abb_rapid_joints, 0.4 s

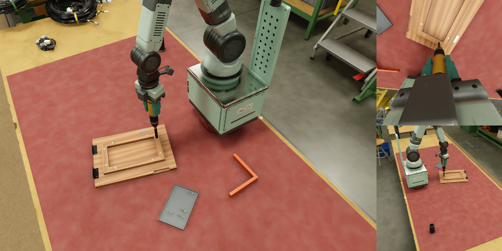R joints 5 19 7 141 -5 20 -15, 305 -25 960, 2 0 -100, 36 -93 0, 32. Camera 551 655 1690, -33 -57 -76, -86 51 -1
MoveAbsJ [5.3,18.9,6.6,140.6,-5.5,20.0,-14.8], vmax, fine, tool0;
g_MoveTo 31.8;

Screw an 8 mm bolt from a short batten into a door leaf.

MoveAbsJ [6.2,19.2,6.5,140.8,-5.6,19.6,-15.7], vmax, fine, tool0;
g_MoveTo 0.0;
